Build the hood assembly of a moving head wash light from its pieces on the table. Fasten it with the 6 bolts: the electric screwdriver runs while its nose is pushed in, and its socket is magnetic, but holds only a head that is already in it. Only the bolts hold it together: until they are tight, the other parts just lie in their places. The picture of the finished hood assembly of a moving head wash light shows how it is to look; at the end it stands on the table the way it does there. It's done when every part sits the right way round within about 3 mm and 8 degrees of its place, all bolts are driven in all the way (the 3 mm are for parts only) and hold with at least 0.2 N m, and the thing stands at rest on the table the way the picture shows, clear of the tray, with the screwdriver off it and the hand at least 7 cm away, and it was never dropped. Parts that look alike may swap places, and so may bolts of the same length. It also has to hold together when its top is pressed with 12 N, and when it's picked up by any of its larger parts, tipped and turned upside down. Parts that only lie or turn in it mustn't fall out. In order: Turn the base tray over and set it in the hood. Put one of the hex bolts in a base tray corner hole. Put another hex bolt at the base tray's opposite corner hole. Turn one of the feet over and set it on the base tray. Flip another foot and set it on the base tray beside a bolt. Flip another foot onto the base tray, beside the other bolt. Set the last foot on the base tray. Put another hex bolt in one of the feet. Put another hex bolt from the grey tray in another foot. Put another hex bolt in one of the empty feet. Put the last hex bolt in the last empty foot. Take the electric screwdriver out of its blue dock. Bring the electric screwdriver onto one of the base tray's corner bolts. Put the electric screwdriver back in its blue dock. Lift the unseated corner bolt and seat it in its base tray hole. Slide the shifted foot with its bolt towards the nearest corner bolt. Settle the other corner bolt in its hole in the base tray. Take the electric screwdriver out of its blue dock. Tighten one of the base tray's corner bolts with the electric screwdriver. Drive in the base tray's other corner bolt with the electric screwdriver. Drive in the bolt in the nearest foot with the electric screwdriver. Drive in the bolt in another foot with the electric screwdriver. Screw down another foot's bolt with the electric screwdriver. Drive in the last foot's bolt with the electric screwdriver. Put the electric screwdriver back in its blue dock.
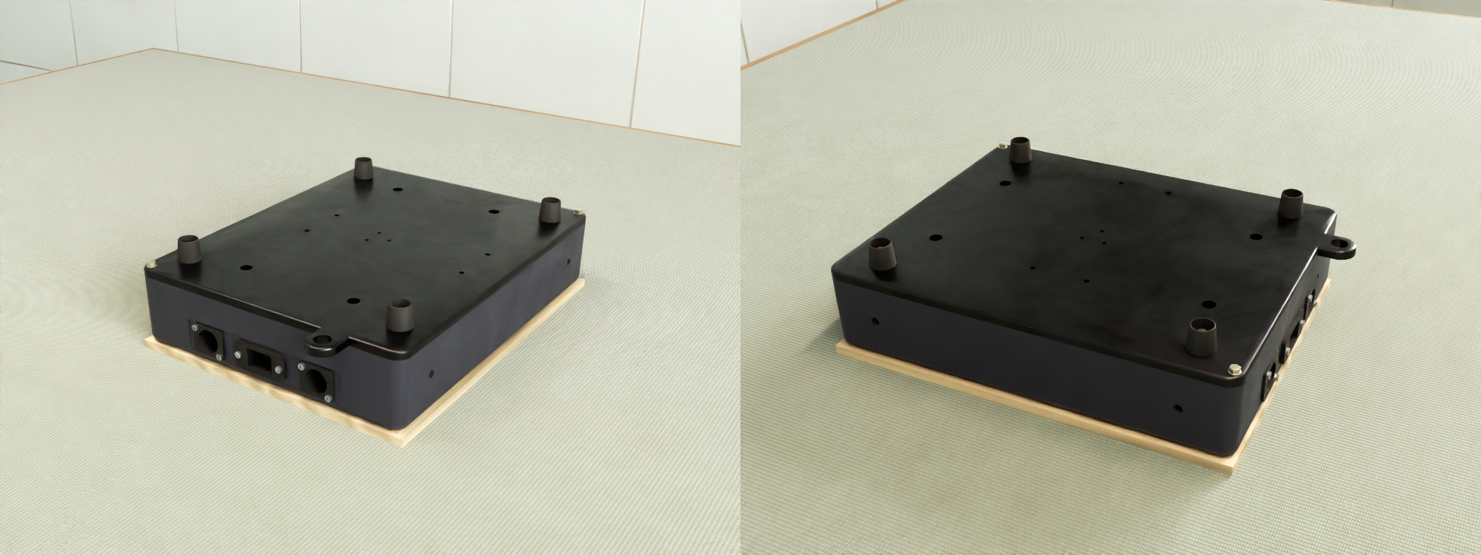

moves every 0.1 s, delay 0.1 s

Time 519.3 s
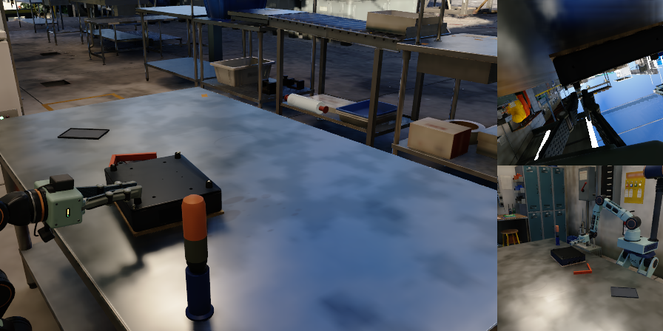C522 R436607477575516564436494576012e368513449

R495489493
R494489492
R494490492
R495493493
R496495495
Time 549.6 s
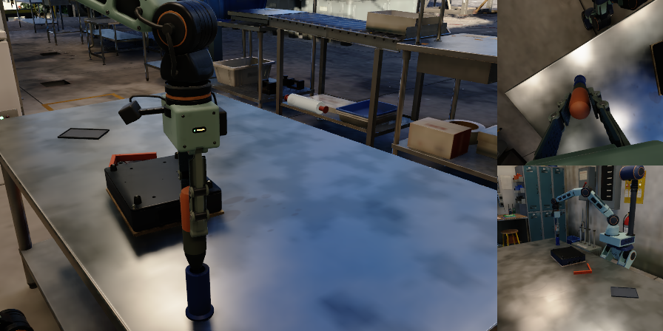C522 R480584410499600498462502592037e402493442

R501467500
R502464500
R501467500
R499472500
R499480501
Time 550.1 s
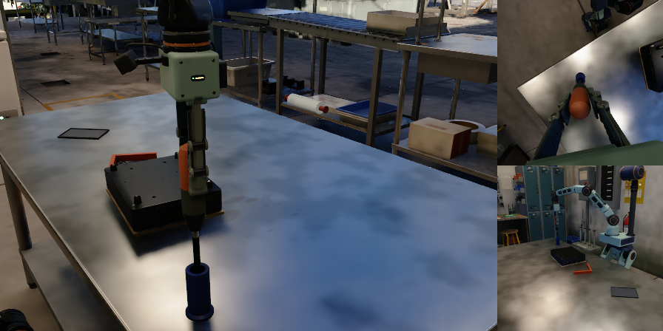C522 R480567410499600498462502593037e399490442

R500486501
R500493500
hold
hold
hold
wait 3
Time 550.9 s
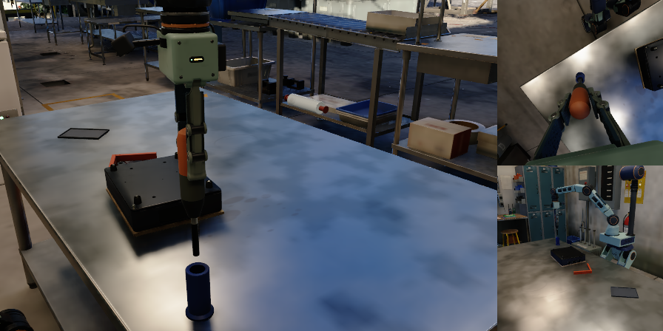C522 R480562410499600498462502593037e399490442

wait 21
R499498501500497500500
R498498503500494500500
R497497505500488500500
R496497508500482500500
R494498509501477500500
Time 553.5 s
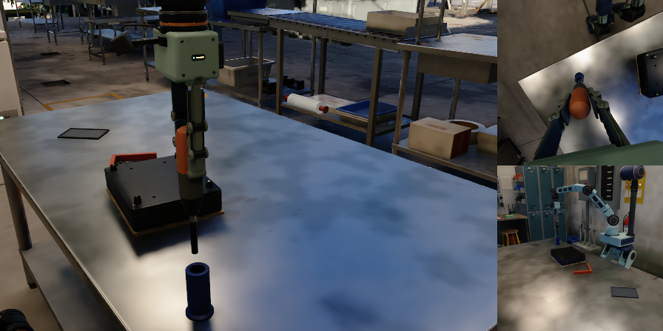C522 R479562411499600497450502587037e398489442

R493498510501474500500
R492496511500472500500e488491497
R492496512500471500500
R492496511500471500500
R493498511501471500500
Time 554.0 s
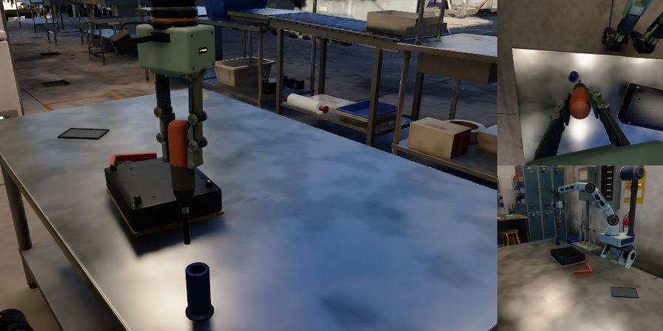C522 R475561417500600498414501551037e392485441

R492498511500470500500
R491498510500471500500
R492497511500471500500
R493498511500471500500
R493499511500471501500
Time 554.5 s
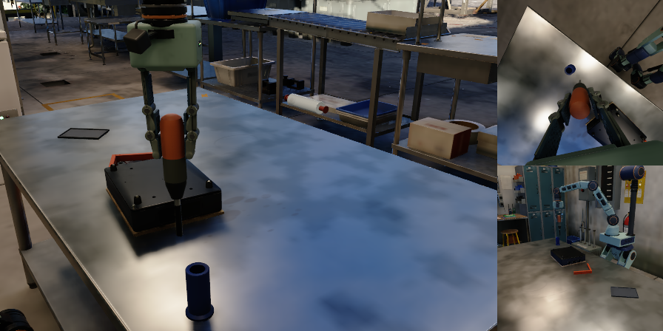C522 R471561423501600498400501497037e386481442

R492499512500471501500
R492498511500472500500
R492498511501472500500
R493498511501471500500
R493498511500470500500
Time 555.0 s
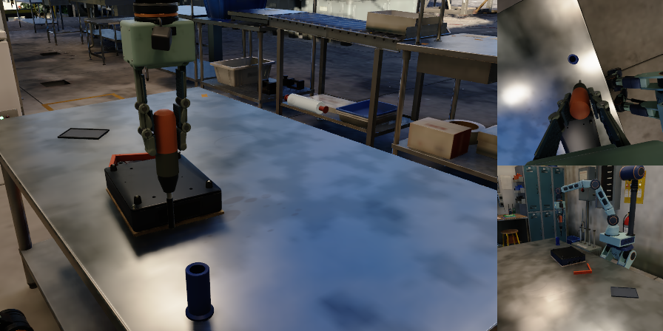C522 R467561429501600500416501446037e382478442

R492498511500471500500
R492498511500472500500
R493499511500471500500
R493499511500470500500
R494499511500472500500
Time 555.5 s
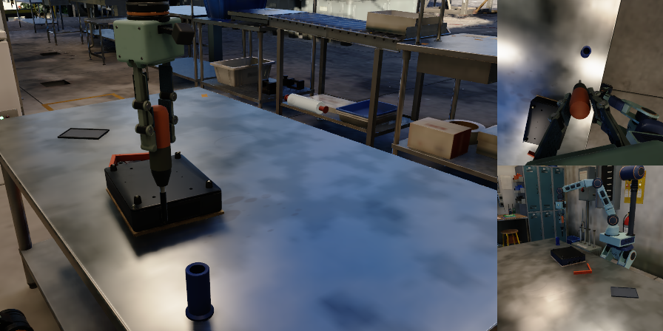C522 R463561435501600500458501409037e377476442

R493499511500472500500
R492500511500471500500
R492499511500471500500
R492499511500471500500
R492500511500471500500
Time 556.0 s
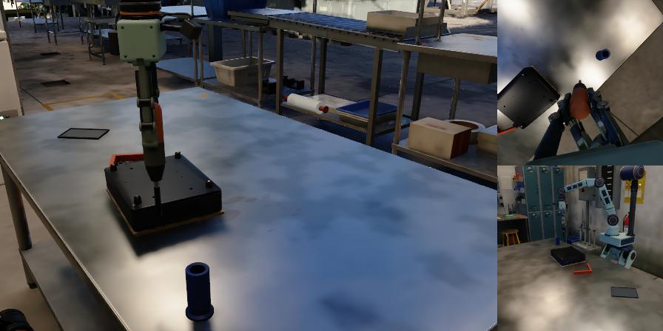C522 R459561440501600501506501400037e373474443

R492500511500472500500
R492500511500471500500
R492500511500471500500
R493499511500471500500
R493499511500471500500
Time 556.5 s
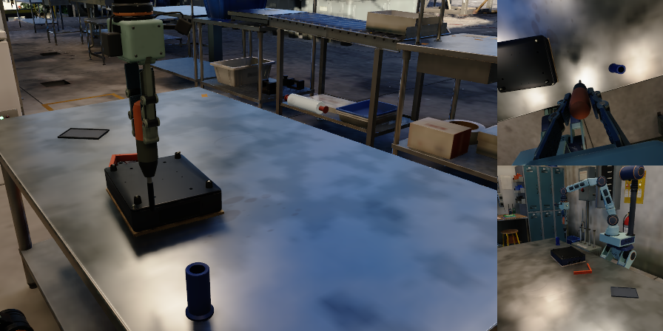C522 R455562446500600501562501422037e369473443

R492499511500471501500
R492500511500471500500
R492500511500471500500
R492500511500471500500
R492500512501471500500
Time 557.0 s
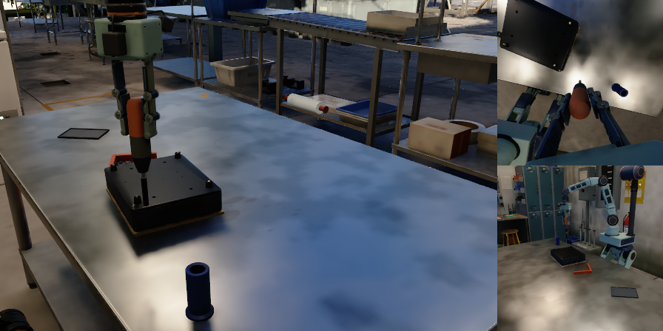C522 R451562452499600501592501461037e366472444

R492500511501471500500
R492501511500471500500
R492501511500471500500
R492501511500471500500
R493502511500471500500
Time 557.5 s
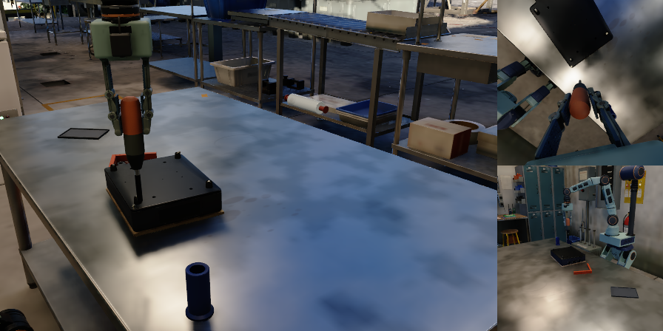C522 R447563459498600501598502521037e363471445

R494501511500472500500
R493500511500472500500e498499498
R492501511500471500500
R493501511501471500500
R493501512501471500500
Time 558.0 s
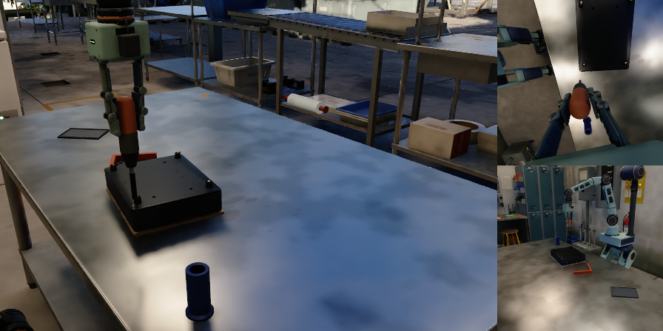C522 R443565465498600500572502570037e361470445

R493502511500472500500
R493502511500472500500
R494502510500474500500
R494502508500478500500
R496501506500484500500
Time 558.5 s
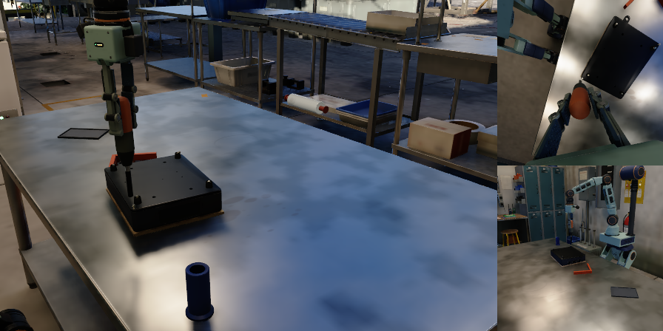C522 R439566471498600499528502596037e360470446

R497500505500489500500
R499499502500494500500
hold
R500499500
hold
hold
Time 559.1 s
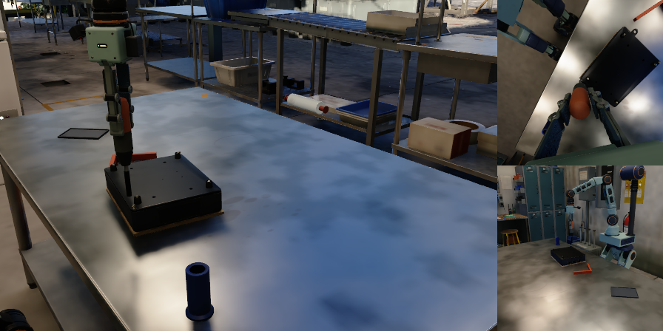C522 R438567473498600498513502599037e359470446

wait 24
R500500500
R501501501
R503504501500500501500
R504506502
R503506501
R502505501
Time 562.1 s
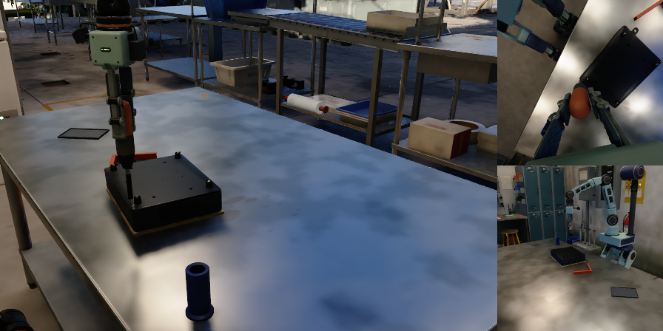C522 R439569473497600498514502599037e362470446

R501504501
R501502501
R500500500
hold
hold
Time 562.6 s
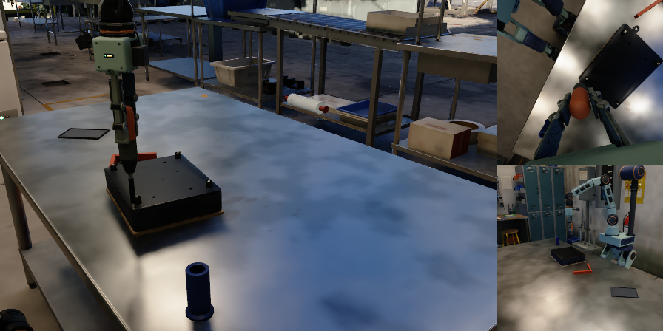C522 R440572474497600498514502599037e364471446

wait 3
R500499500
R500501500
R500504500
R500505500
R500504500
R500505500
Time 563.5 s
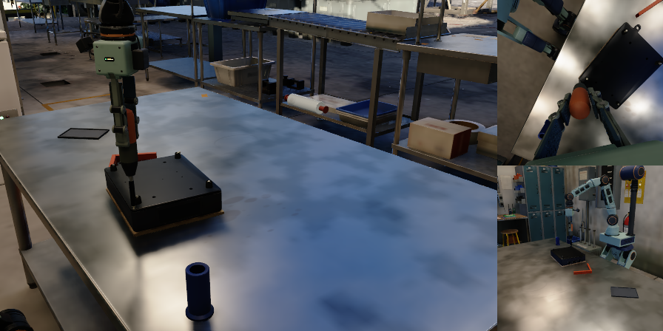C522 R440573474497600498514502599037e364471445

hold
hold
R500503500
hold
R500504500
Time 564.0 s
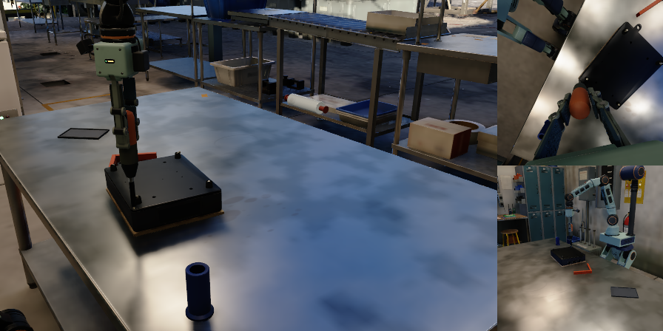C522 R440574474497600498514502599037e365471445

hold
hold
R499504500
hold
hold
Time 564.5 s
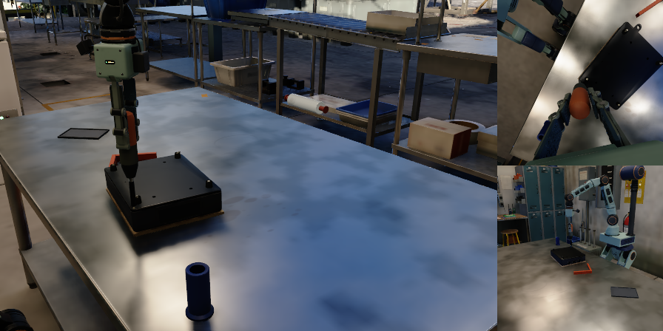C522 R440574474497600499514502599037e365471445

R500504500
hold
hold
hold
hold
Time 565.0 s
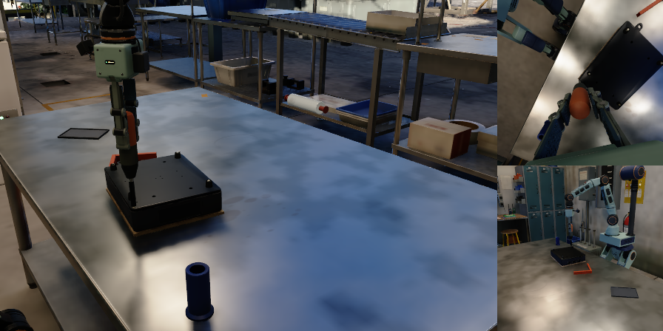C522 R440574474497600498514502599037e365471445

R500505500
hold
hold
hold
R500504501
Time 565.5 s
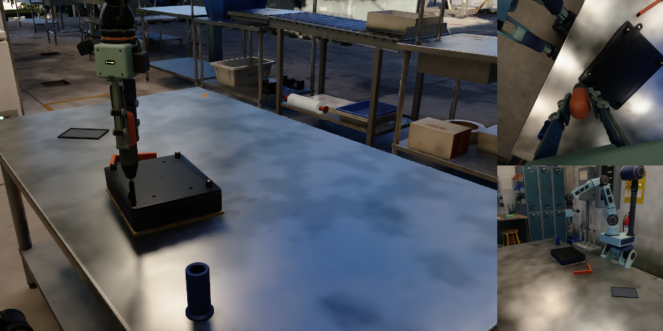C522 R440574474497600498514502599037e365471445

hold
hold
hold
R499505500
hold
